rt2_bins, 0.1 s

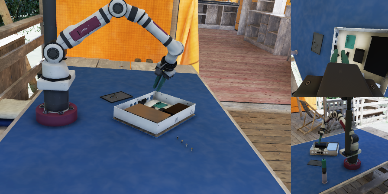R 433 132 118, -21 45 -87, 72 -52 -45, 11. Camera 283 -1167 557, 7 93 -35, 100 -5 8

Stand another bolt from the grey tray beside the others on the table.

0 123 135 128 127 122 149 219
